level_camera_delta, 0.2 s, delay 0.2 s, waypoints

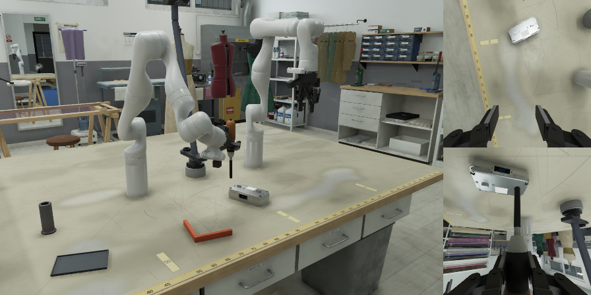R 34 355 1304, 37 42 83, -91 1 40, 30. L 344 226 1439, 0 100 0, -46 0 89, 58. Camera 599, 0 27 96, 100 0 0

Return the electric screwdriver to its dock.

R405488495501478501486 L502500501499500500500
